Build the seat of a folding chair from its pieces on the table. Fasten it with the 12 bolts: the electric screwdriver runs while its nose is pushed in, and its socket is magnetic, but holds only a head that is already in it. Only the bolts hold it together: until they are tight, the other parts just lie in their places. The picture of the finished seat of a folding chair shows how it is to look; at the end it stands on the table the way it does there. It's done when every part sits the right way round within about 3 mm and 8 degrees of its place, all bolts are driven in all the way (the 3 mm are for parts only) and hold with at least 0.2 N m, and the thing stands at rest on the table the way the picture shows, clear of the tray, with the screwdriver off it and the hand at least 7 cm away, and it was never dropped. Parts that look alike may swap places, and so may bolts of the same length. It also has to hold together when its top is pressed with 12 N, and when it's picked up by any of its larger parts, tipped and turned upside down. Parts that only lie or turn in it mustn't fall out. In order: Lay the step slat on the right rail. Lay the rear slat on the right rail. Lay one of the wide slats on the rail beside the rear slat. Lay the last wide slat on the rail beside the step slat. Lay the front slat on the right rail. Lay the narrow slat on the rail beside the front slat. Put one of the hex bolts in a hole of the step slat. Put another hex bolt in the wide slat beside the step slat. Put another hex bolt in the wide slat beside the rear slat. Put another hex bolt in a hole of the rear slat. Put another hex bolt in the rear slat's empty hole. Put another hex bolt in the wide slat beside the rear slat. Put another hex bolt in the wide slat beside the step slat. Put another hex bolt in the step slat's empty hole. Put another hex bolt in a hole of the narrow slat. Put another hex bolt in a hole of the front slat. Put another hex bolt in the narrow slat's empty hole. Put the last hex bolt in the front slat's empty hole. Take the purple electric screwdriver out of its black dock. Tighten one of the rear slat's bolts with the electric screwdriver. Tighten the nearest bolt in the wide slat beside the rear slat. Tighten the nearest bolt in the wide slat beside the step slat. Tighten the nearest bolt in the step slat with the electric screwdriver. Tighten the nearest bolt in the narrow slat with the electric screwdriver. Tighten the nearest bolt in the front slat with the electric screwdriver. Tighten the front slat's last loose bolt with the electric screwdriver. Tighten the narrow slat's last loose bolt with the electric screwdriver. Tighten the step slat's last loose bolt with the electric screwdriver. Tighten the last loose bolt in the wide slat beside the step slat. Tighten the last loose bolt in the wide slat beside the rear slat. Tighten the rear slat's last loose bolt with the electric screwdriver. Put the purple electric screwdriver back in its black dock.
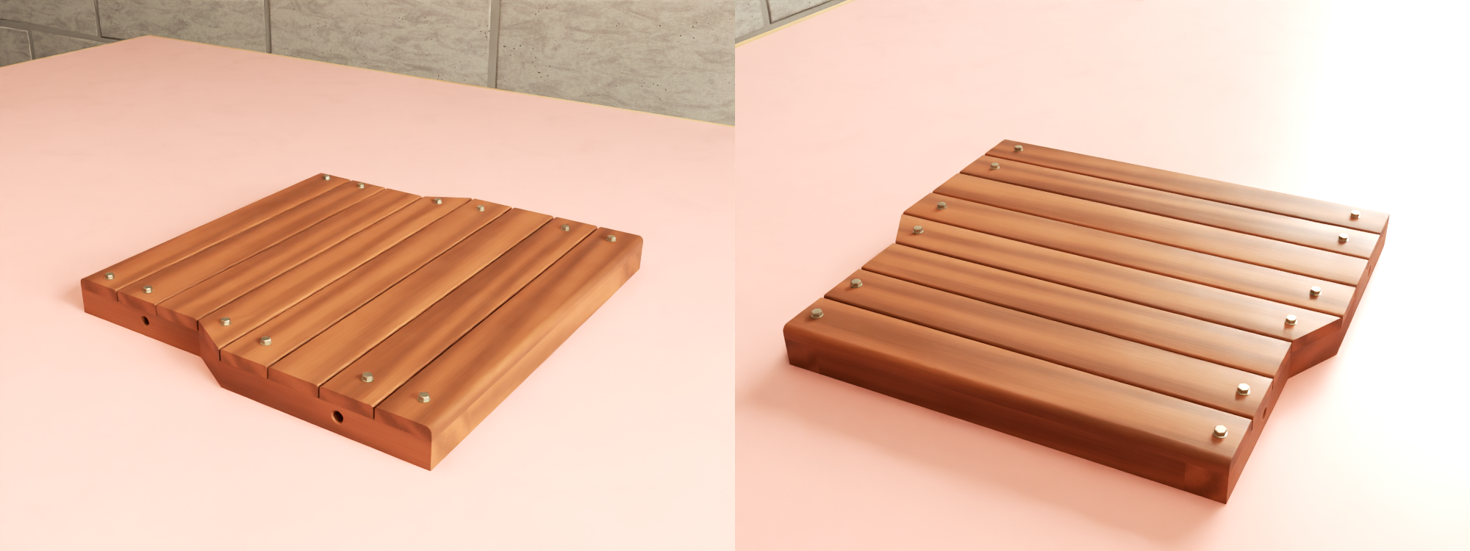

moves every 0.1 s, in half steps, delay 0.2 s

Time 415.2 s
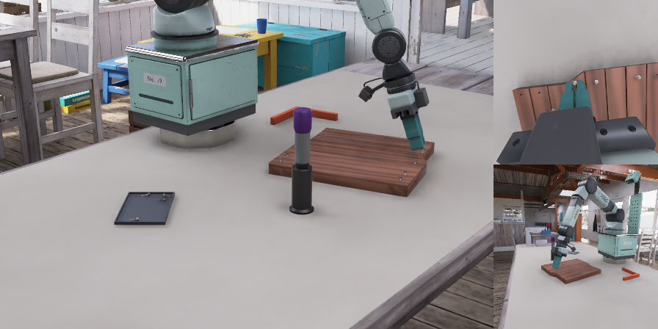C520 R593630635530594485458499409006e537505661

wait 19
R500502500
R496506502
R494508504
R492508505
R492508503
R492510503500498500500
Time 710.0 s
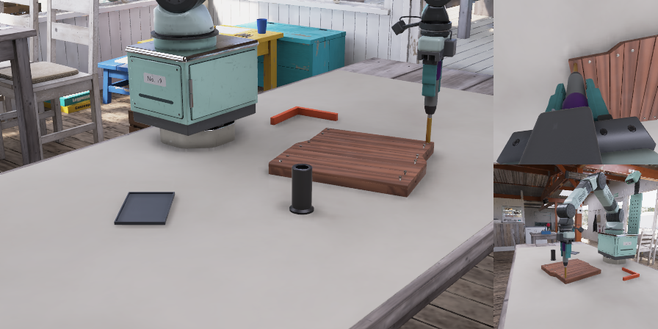C520 R604606661501600500454500411035e540500676

hold
hold
hold
hold
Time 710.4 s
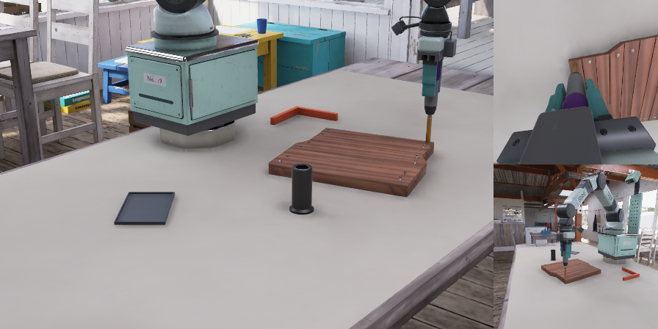C520 R604607661501600500454500411035e540500676

R498510500
hold
hold
hold
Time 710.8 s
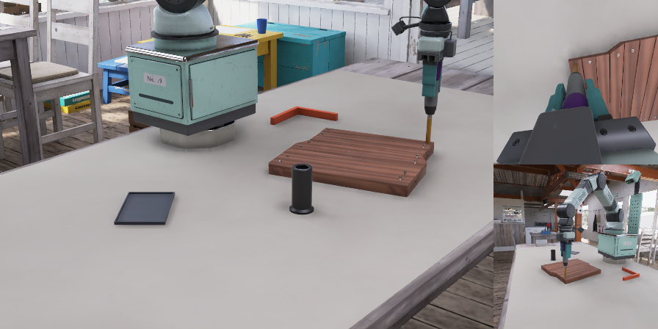C520 R604607661501600500454500411035e540500676

hold
R498510500
hold
hold
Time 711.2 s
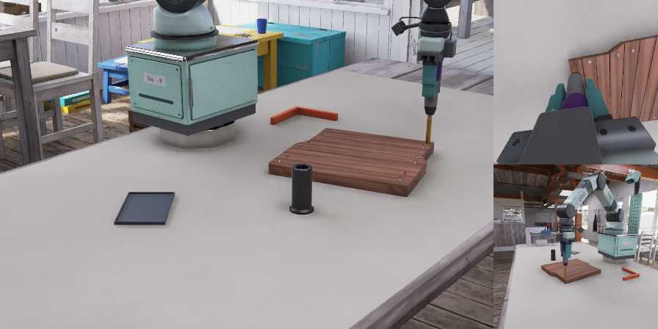C520 R604607661501600500454500411035e540500676

hold
hold
hold
hold
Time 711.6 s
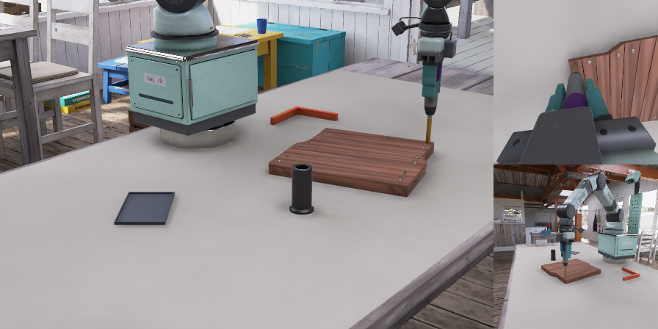C520 R604607661501600500454500411035e540500676

R498510500
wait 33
R498506500
R498500500500496500500
R496494500500494500500
R496492500500494502500
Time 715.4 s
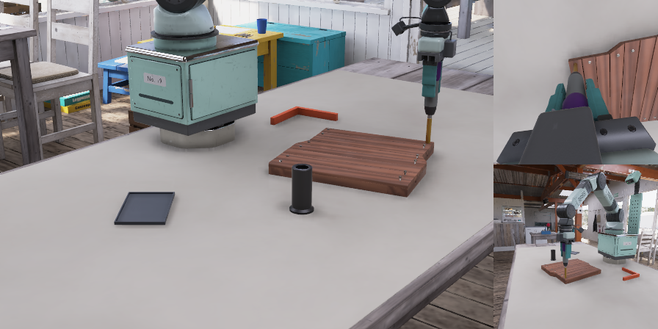C520 R604607661501600500454500411035e540500676

R498490500500494502500
R500482500
R498478494
R493482484498502500500
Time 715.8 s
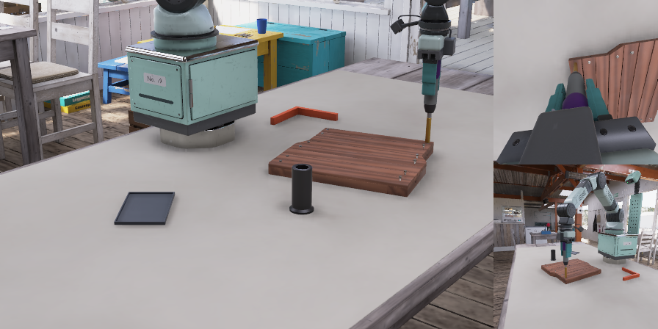C520 R604605661501600500458500409035e539499676

R486488471500506500500
R481496461500508500500
R483500463500506500500
R490502479
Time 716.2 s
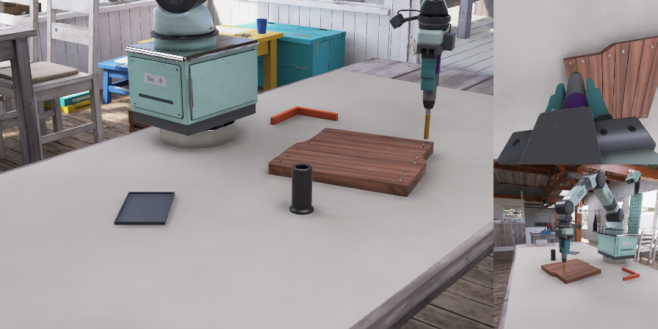C520 R602602658500600499456499410035e537497675

R495500492
R498500500
R500500498
hold
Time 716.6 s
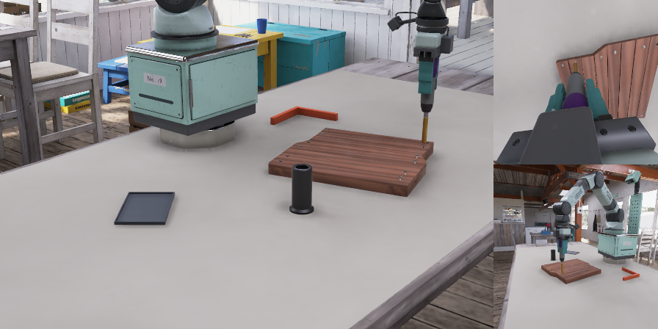C520 R600603653500600499454499411035e536497672

R500500500
hold
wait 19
R500502500
R500508500
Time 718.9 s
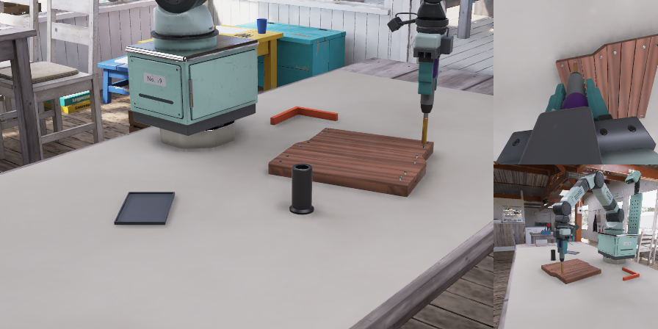C520 R600603652500600499454499411035e536497672

R500510500
R500510500
hold
R498508500
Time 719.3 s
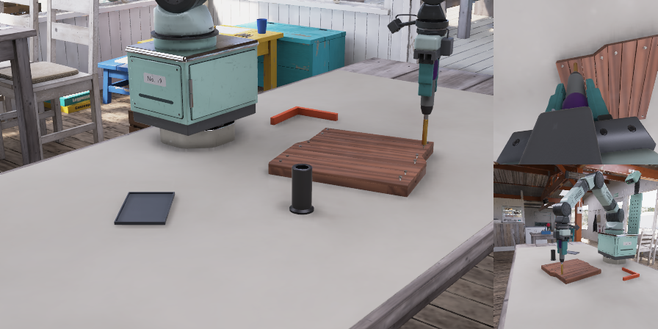C520 R600604652500600500454500411035e537498672

R498508500
hold
R498508500
hold
hold
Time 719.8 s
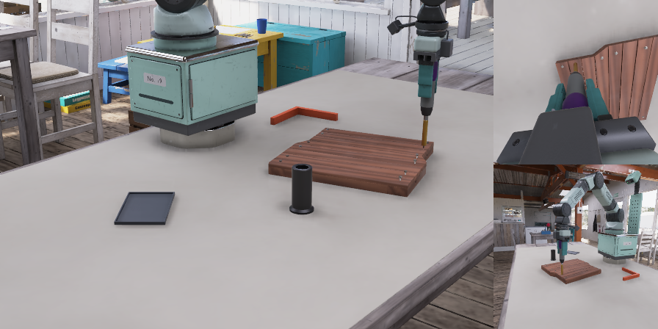C520 R600605653500600500454500411035e537498672

R500508500
hold
hold
R498508498
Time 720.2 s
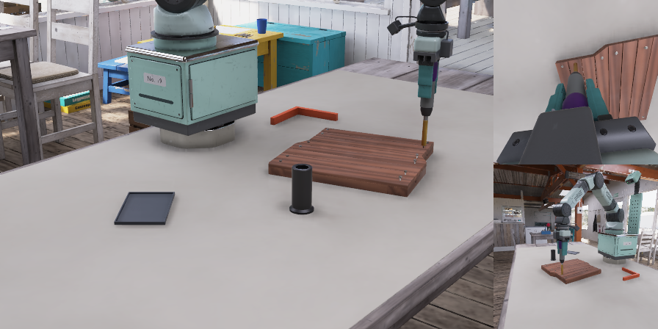C520 R600605653500600500454500411035e537498672

R498508498
hold
hold
R500508498
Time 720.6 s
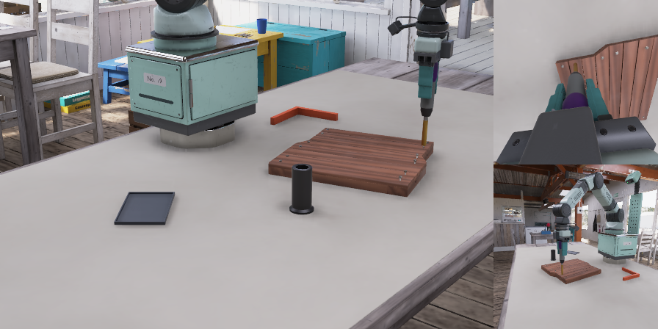C520 R600605653500600500454500411035e537498672

R500508498
hold
hold
hold
